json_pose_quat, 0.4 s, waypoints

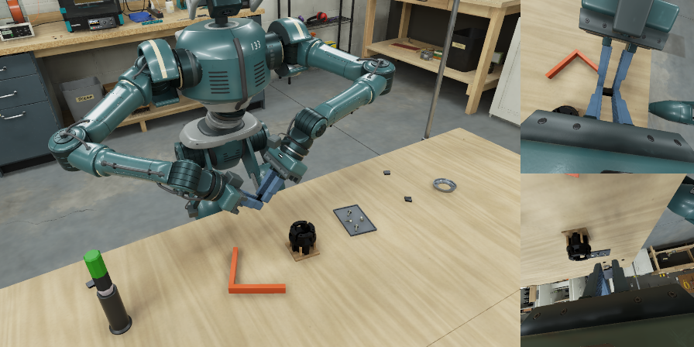R 440 -116 136, 0 77 -64, -100 0 0, 18. L 440 -91 150, 0 -64 -77, -100 -1 0, 18. Base. Camera 1119 -418 721, -75 35 -56, 46 89 -5
{"right": {"position": [0.440, -0.116, 0.136], "rotation": [0.297, -0.641, 0.641, 0.300], "gripper": 0.018}, "left": {"position": [0.440, -0.091, 0.150], "rotation": [0.242, 0.668, -0.662, 0.241], "gripper": 0.018}, "base": [0.000, 0.000, 0.000]}

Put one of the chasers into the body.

{"right": {"gripper": 0.030}, "left": {"position": [0.439, -0.091, 0.150], "rotation": [0.242, 0.667, -0.662, 0.240], "gripper": 0.009}}
